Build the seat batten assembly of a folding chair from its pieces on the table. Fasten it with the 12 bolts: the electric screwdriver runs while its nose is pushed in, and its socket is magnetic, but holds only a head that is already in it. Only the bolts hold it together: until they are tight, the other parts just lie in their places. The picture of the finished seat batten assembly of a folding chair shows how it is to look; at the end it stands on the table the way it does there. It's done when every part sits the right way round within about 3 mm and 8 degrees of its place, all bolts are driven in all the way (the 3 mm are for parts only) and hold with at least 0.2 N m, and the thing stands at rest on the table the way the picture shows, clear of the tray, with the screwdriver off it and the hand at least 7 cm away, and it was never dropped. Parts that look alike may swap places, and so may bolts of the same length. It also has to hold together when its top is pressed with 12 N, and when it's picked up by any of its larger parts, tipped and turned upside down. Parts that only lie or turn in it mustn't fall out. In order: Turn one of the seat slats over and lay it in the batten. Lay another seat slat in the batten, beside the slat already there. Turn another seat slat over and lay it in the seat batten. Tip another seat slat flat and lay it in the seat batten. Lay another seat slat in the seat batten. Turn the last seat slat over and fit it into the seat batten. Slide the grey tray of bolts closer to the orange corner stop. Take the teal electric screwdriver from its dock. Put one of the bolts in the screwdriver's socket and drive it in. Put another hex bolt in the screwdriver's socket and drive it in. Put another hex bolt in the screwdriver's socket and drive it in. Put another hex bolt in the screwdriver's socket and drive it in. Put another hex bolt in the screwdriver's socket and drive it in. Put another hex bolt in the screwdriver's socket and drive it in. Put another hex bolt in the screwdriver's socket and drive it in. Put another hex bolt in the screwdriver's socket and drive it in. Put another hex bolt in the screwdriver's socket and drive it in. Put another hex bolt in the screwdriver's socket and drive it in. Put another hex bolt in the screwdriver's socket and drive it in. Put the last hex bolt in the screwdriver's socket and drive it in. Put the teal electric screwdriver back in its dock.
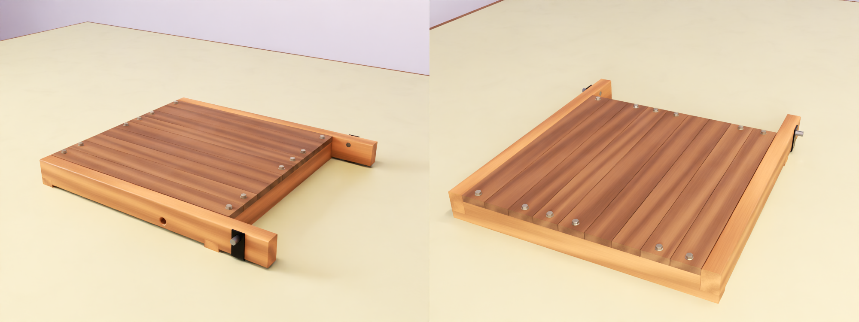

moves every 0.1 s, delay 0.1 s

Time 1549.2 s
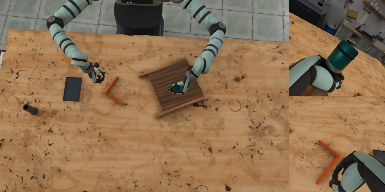C576 R446841366567569528474557422000t515533590i516542591m505536558e381812431 L529817340405529493483466593000t511461601i519460603m504470597e602820427

L447488499496498502500
L447489499495499502500
L446489499495499502500e467506478
L447489498496498502500
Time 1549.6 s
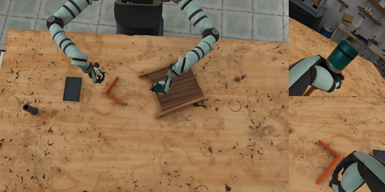C576 R446841366567569528474557422000t515533590i516542591m505536558e381812431 L505812339404525490483472594000t511461601i519460603m504470597e590821418

L448488497496498503500
L447488498495498503500
L446488498495498502500
L445488499496498502500
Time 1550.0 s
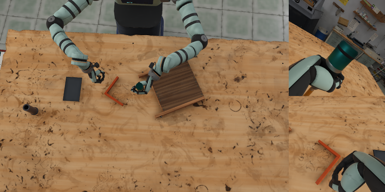C576 R446841366567569528474557422000t515533590i516542591m505536558e381812431 L482808337403520487482477596000t511461601i519460603m504470597e573821410

L446488500496497502500
L451489500496497502500
L458490500496498502500
L470492500
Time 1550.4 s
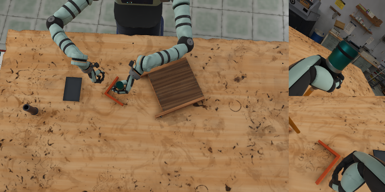C576 R446841366567569528474557422000t515533590i516542591m505536558e381812431 L458803336403516484481482597000t511461601i519460603m504470597e554819406

L483494501
L493496501499499500500
hold
hold
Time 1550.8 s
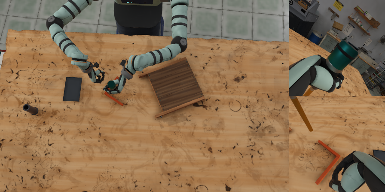C576 R446841366567569528474557422000t515533590i516542591m505536558e381812431 L454803336403515483480483597000t511461601i519460603m504470597e549818406

hold
L501498502
hold
B500498500
B501493500
B503484500
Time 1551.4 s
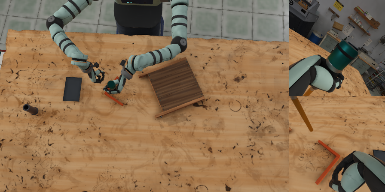C576 R445841366567569528474557422000t515533590i516542591m505536558e379812431 L454803336403515483480483596000t511461601i519460603m504470597e548818405

B505475500
B506466500
B507458500
Li497512494 B508452500
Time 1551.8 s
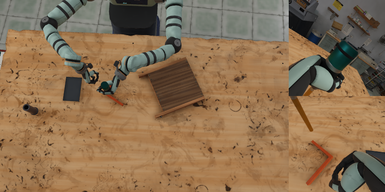C576 R433841364567569528474557422000t515533590i516542591m505536558e365812429 L441803334403515483480483596000t511461601i519460603m504470597e533818403

B509446500
B510441500
B511438500
B512435499
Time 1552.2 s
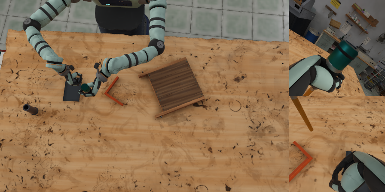C576 R404841360567569528474557422000t515533590i516542591m505536558e339812426 L413803331403515482480483596000t511461601i519460603m504470597e507818400

B512433499
Lt501486494 B511434500
B511435500
B511437500
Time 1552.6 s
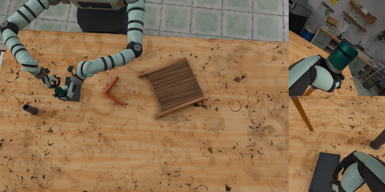C576 R377841357567569528474557422000t515533590i516542591m505536558e309812422 L386803327403516483480483596000t511461601i519460603m504470597e478818396

B510441500
B509446500
B509452500
B507459500
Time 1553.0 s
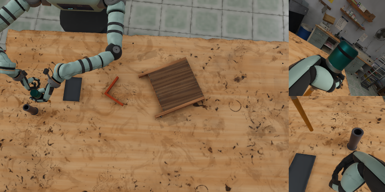C576 R352841354567569528474557422000t515533590i516542591m505536558e285812419 L360803324403516483480483596000t511461601i519460603m504470597e453818393

B506467500
Lm499502499 B505475500
B503484500
B501492500
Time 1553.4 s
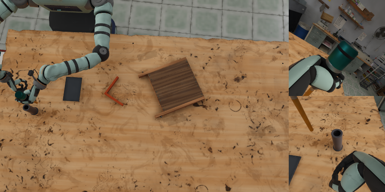C576 R338841352567569528474557422000t515533590i516542591m505536558e273811417 L346803322403516483480483596000t511461601i519460603m504470597e442818392

hold
hold
hold
hold
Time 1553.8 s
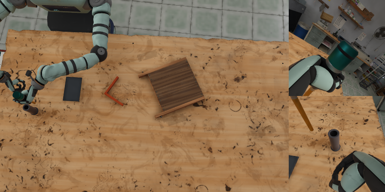C576 R338841352567569528474557422000t515533590i516542591m505536558e272812418 L346803322403515483480483596000t512461601i519460603m504470597e441818392

hold
hold
hold
hold
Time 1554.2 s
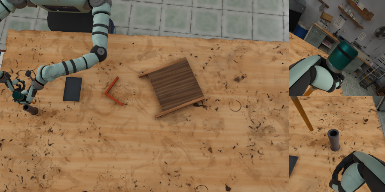C576 R337841352567569528474557422000t515533590i516542591m505536558e272812418 L346803322403516483480483596000t512461601i519460603m504470597e441818392

hold
hold
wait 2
L503497501
L505497500500499500500
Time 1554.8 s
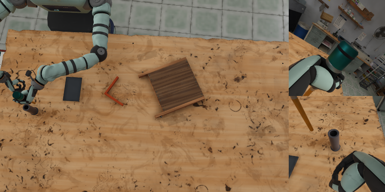C576 R337841352567569528474557422000t515533590i516542591m505536558e272812418 L346803322403516483480483596000t512461601i519460603m504470597e441818392

L505498501
hold
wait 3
Lm500501499
hold
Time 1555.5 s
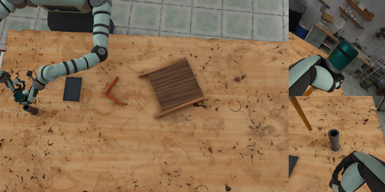C576 R337841352567569528474557422000t515533590i516542591m505536558e272812418 L347803322403515482479483596000t512461601i519460603m504470597e442818392

hold
hold
hold
hold
hold
hold
hold
hold
hold
Lm500501500
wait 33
Li496513493
hold
hold
L499497501
L493497500i496512494
L486498499499500500500
L477498497498500501500
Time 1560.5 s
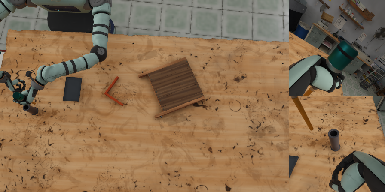C576 R337841352567569528474557422000t515533590i516542591m505536558e272812418 L344803321403515482479483596000t512461601i520460603m504470597e438818392

L472498496498500501500
L476501497
L484505499499499501500
L493509501
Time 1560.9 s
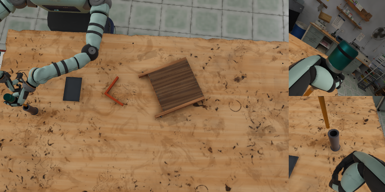C576 R337841352567569528474557422000t515533590i516542591m505536558e272812418 L333804319403513482480485597000t512461601i520460603m504470597e426817393

L499514502
L502520501
L502526501
L501531502
